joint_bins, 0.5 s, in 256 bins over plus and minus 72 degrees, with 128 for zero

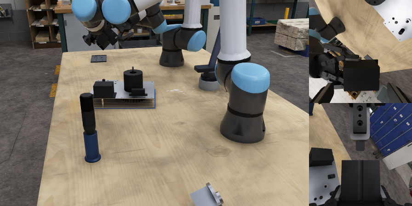R joints 30 -1 139 198 95 -43, 450 -70 256, 79 34 -52, 61 -49 62, 49. L joints 8 8 108 101 28 121, 485 7 282, -24 -86 -45, 75 13 -64, 85. Camera 562 1199 510, -22 -88 -41, -97 24 0

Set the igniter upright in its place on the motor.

128 128 128 128 128 128 116 134 133 130 144 126 139 255
